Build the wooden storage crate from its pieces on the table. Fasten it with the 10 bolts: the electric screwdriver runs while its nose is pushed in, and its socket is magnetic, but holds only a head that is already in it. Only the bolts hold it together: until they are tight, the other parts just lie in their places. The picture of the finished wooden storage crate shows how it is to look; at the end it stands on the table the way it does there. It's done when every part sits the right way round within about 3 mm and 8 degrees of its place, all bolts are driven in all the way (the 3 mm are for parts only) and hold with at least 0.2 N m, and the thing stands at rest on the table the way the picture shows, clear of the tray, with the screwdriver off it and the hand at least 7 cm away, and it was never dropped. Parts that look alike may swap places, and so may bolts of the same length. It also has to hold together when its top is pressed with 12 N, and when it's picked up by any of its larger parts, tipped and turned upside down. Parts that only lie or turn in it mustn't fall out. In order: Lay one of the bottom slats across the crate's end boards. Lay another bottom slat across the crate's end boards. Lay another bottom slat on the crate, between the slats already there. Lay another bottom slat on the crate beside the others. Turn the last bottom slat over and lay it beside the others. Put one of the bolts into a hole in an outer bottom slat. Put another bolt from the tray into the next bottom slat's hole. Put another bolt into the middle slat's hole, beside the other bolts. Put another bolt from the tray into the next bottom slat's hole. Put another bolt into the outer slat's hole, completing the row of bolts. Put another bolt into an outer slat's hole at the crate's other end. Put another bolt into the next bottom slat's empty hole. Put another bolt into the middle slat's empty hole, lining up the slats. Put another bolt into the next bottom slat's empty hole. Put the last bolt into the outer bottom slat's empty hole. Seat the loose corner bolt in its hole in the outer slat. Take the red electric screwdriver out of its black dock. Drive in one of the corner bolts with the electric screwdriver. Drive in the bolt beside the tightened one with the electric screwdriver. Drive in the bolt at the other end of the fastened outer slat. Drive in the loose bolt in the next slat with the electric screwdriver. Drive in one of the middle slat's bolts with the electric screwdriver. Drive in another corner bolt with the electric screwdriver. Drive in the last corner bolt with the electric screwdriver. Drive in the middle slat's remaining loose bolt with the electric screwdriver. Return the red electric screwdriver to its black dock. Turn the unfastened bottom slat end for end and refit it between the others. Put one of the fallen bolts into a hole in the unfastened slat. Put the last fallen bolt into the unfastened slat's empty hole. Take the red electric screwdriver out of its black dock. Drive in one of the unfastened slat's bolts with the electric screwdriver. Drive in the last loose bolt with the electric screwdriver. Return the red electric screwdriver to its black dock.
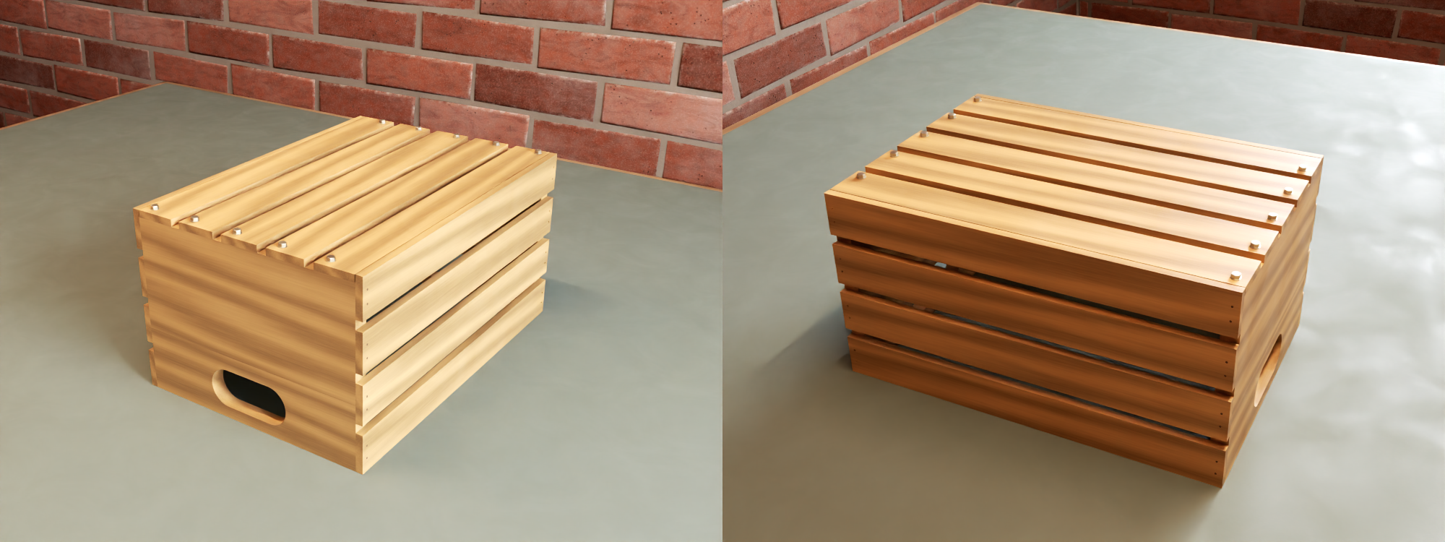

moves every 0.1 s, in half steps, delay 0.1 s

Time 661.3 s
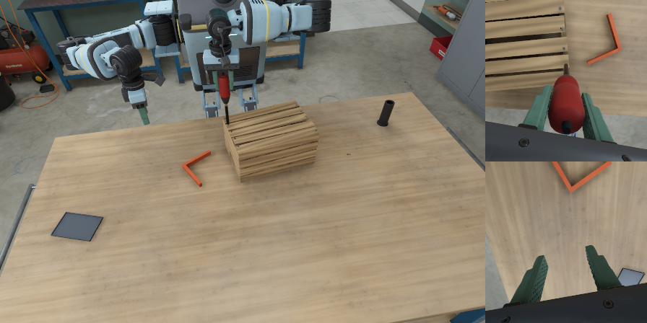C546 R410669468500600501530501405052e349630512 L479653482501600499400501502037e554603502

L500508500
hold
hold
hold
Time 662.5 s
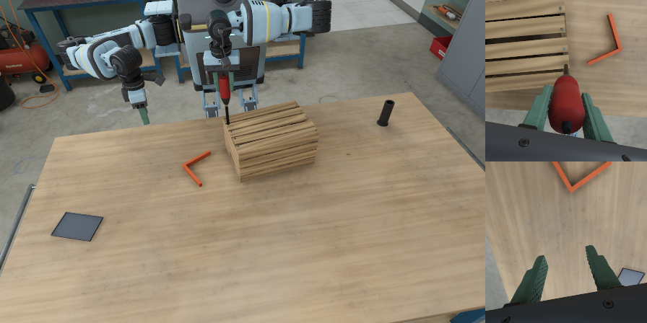C546 R410669468500600501530501405052e349630512 L480653482501600499400501502037e554604502

hold
L500506500
hold
hold
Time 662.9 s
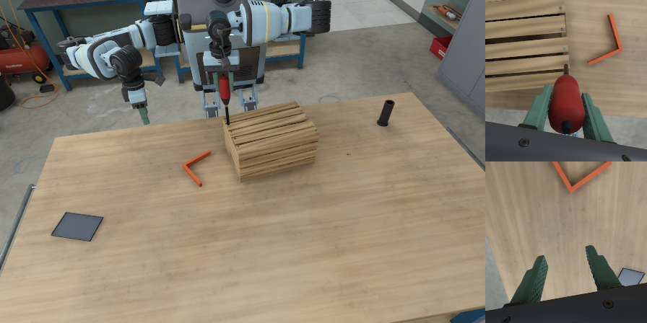C546 R410669468500600501530501405052e349630512 L479654482501600499400501502037e554604502

hold
hold
hold
hold
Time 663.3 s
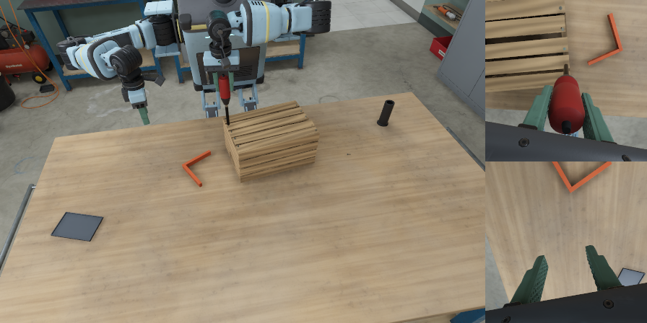C546 R410669468500600501530501405052e349630512 L479654482501600499400501502037e554604502

L500506500
hold
L500508500
hold
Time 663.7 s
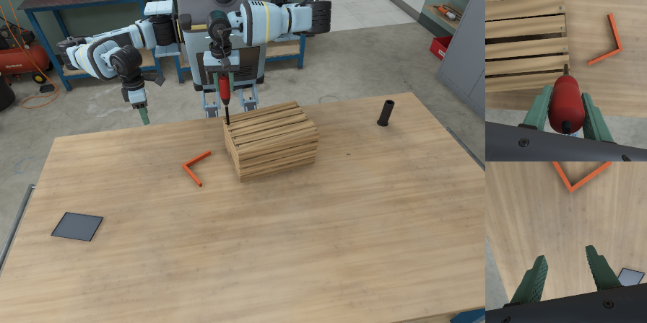C546 R410669468500600501530501405052e349630512 L480654482501600499400501502037e554604502

hold
hold
hold
hold
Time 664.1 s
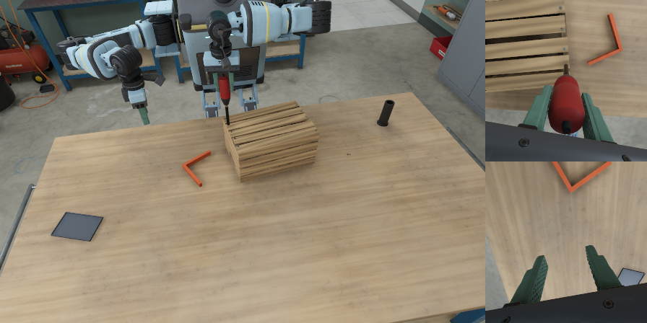C546 R410669468500600501530501405052e349630512 L480654482501600499400501502037e554604502

hold
L498508500
hold
hold
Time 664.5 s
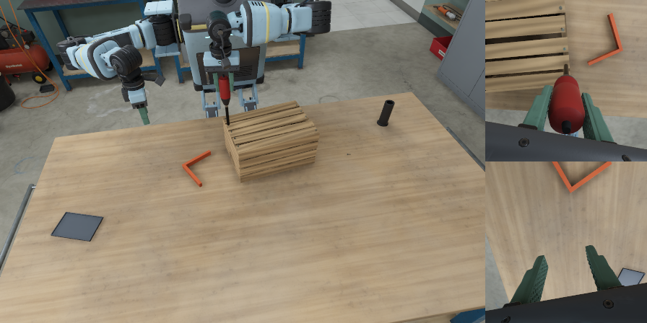C546 R410669468500600501530501405052e349630512 L479654482501600499400501502037e554604502

hold
L500506500
hold
hold
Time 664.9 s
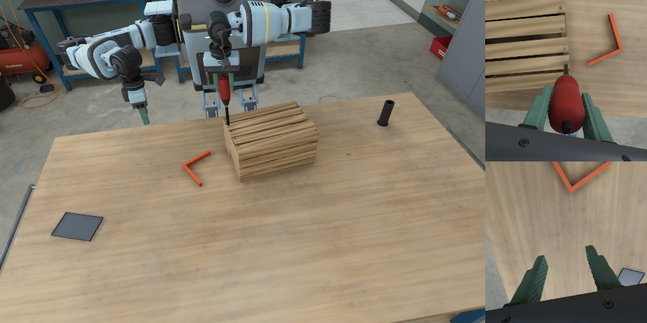C546 R410669468500600501530501405052e349630512 L479654482501600499400501502037e554604502

hold
hold
L500508500
hold
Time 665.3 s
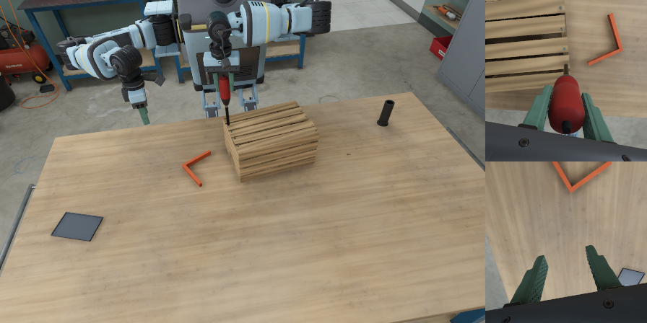C546 R410669468500600501530501405052e349630512 L480654482501600499400501502037e554604501

hold
hold
hold
hold
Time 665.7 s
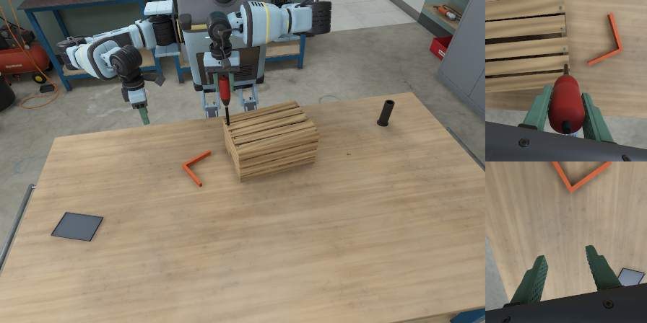C546 R410669468500600501530501405052e349630512 L480655482501600499400501502037e554605501

hold
L498508500
hold
hold
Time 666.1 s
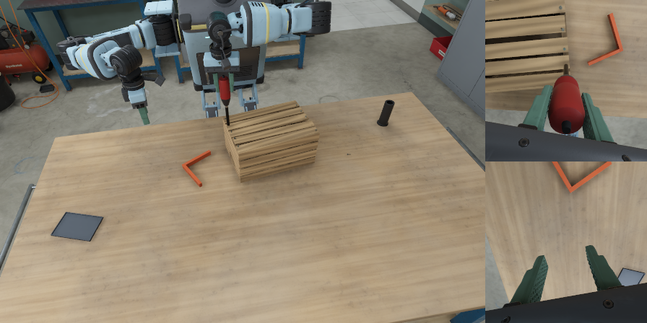C546 R410669468500600501530501405052e349630512 L480655482501600499400501502037e554605501

hold
L500506500
hold
hold
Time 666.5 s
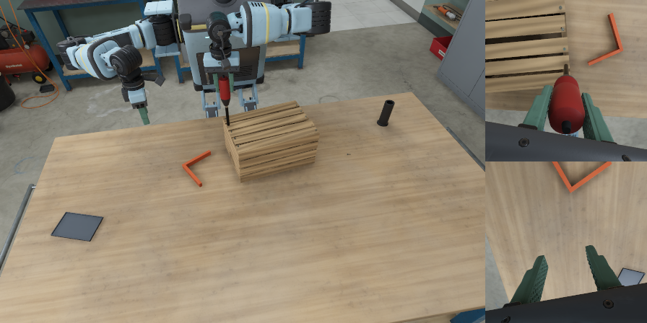C546 R410669468500600501530501405052e349630512 L480655482501600499400501502037e554605501

hold
hold
L500508500
hold
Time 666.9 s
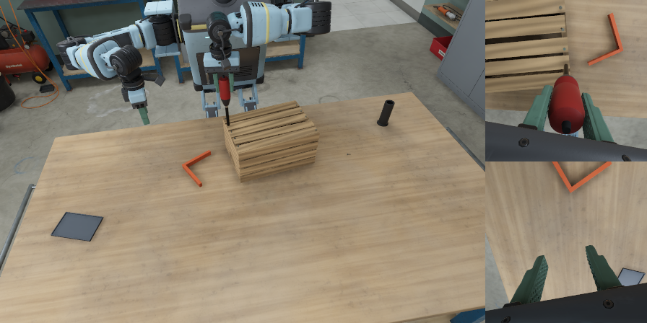C546 R410669468500600501530501405052e349630512 L480655482501600499400501502037e554605501

hold
hold
hold
hold
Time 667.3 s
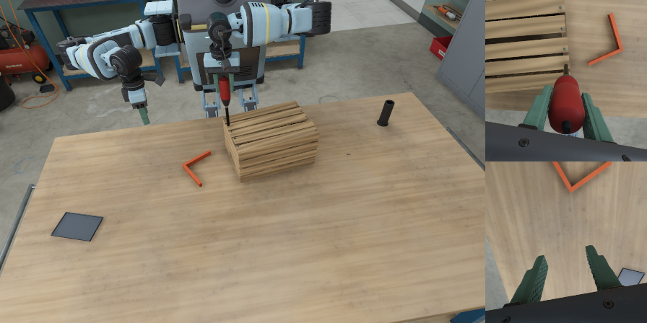C546 R410669468500600501530501405052e349630512 L480655482501600499400501502037e554605501

hold
hold
L498508500
hold
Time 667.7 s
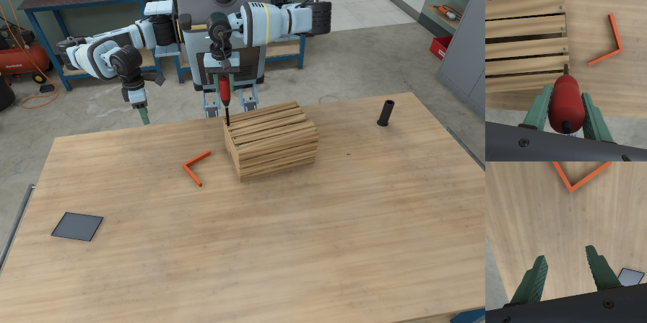C546 R410669468500600501530501405052e349630512 L480655482501600499400501502037e554605501

hold
hold
L500504500
L500492500
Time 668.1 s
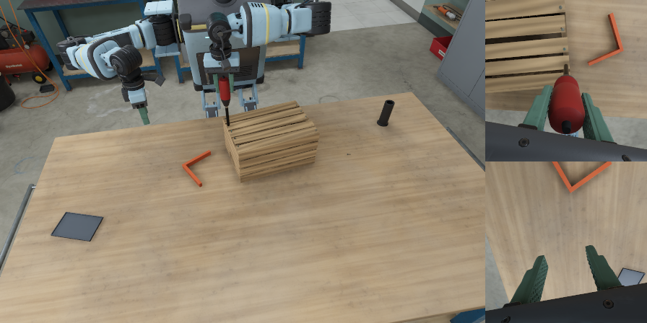C546 R410669468500600501530501405052e349630512 L479655482501600499400501502037e554605501

L500478500
L501460492
L506446479
L509468461
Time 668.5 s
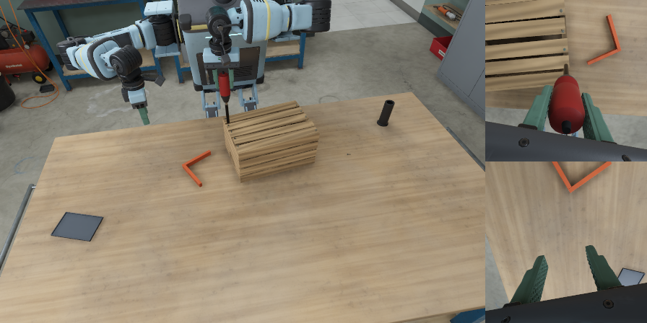C546 R410669468500600501530501405052e349630512 L480649480501600499400501502037e554603502

L512498448
L511514452
L508514467
L504508485
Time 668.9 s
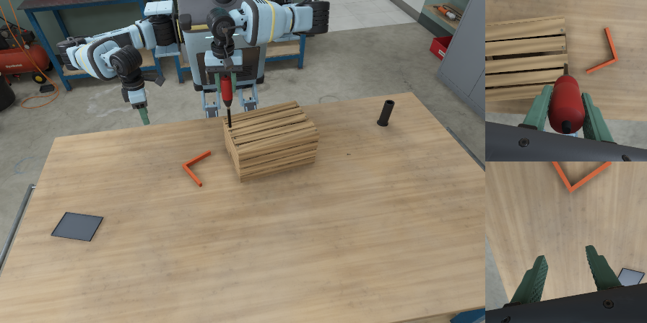C546 R410669467499600501530501405052e349630512 L482649470501600500400501502037e552604501

hold
hold
hold
hold
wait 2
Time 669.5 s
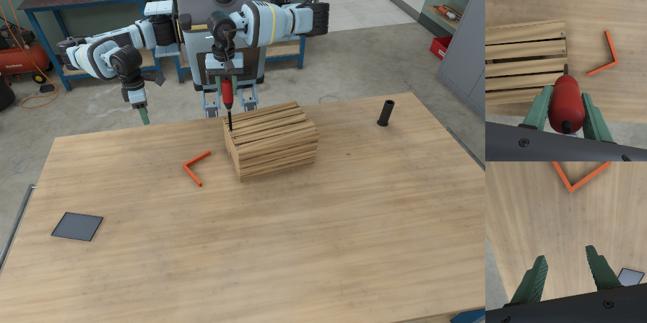C546 R410669468500600501530501405052e349630512 L483649469501600499400501502037e552605501

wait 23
L500500502
L499504506
L499508510
L501508510
L501508508
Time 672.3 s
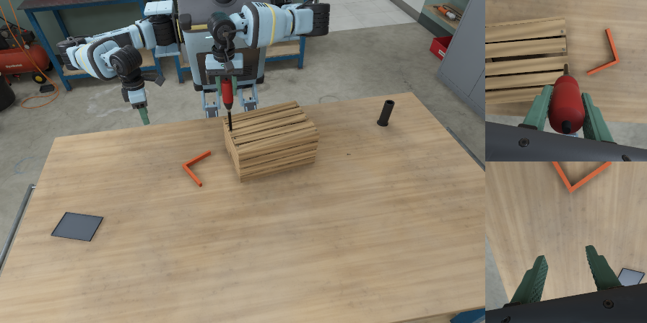C546 R410669468500600501530501405052e349630512 L482651471501600499400501502037e553606501

L500508504
L500508502
L500508500
L500508500
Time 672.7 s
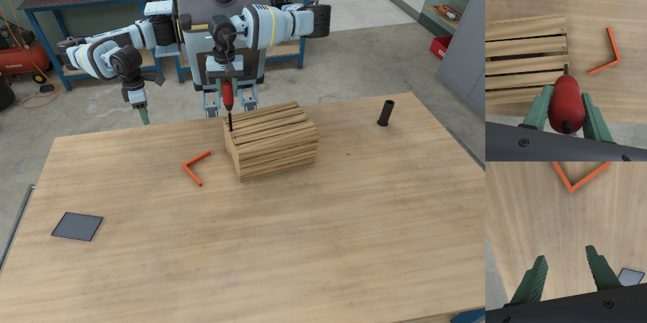C546 R410669468500600501530501405052e349630512 L483653471501600499400501502037e554607501

L500510500
hold
L500506500
hold
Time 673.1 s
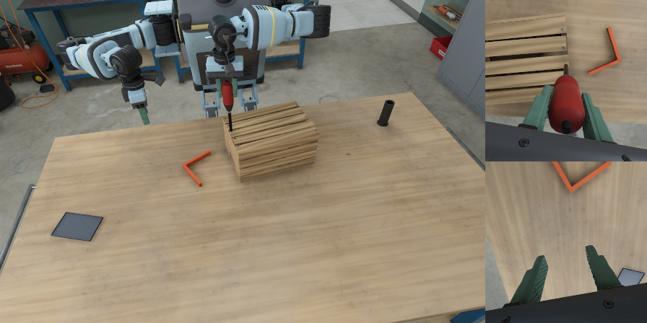C546 R410669468500600501530501405052e349630512 L483653472501600499400501502037e554607501

hold
L500506500
hold
hold
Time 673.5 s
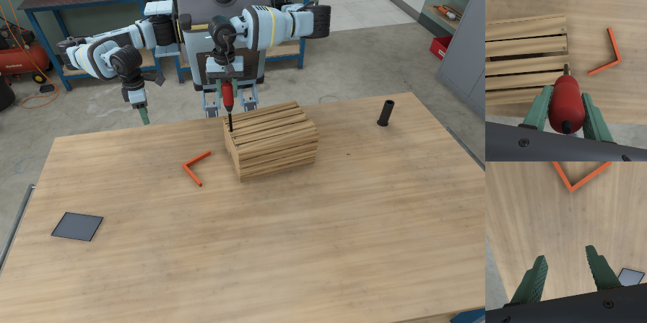C546 R410669468500600501530501405052e349630512 L483654472501600499400501502037e554607500

L500506500
hold
L500508500
hold
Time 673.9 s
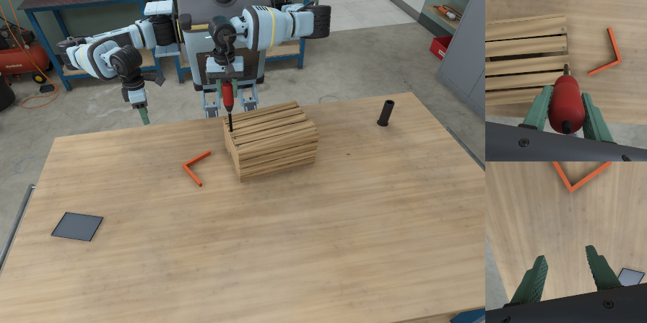C546 R410669468500600501530501405052e349630512 L483654472501600499400501502037e554607500

hold
hold
hold
hold
